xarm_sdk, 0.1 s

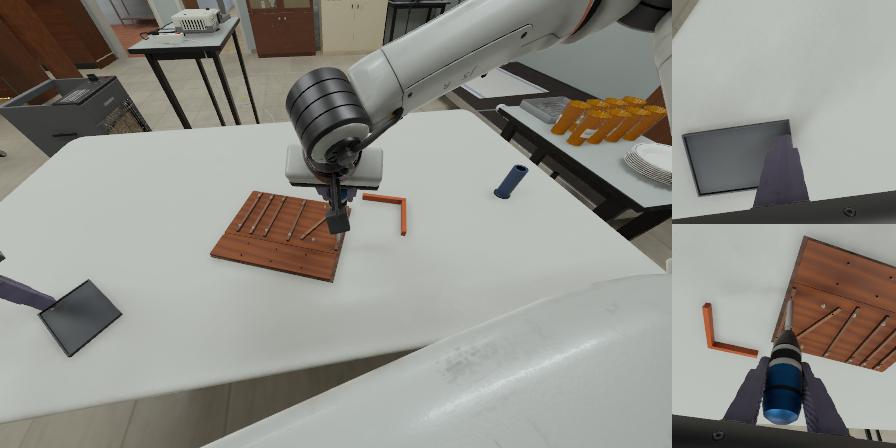R 461 -146 180, 49 -23 -84, 42 91 0, 38. L 513 486 32, 0 0 -100, 79 62 0, 0. Base. Head -20 50. Camera 143 -26 492, 60 -22 -77, -34 -94 0
right.set_servo_cartesian([460.6, -146.5, 179.6, -179.8, 32.5, 155.6])
right.set_gripper_position(249)
left.set_servo_cartesian([513.2, 485.8, 32.4, -180.0, 0.1, 128.0])
left.set_gripper_position(0)
base.move(0.0, 0.0, 0.0)
head.move(-19.9, 50.1)

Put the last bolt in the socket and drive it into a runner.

right.set_servo_cartesian([459.7, -145.6, 177.0, -179.8, 32.6, 155.6])
right.set_gripper_position(182)
left.set_servo_cartesian([513.2, 485.8, 25.5, -180.0, 0.1, 127.8])
left.set_gripper_position(3)
base.move(0.0, 0.1, 0.0)
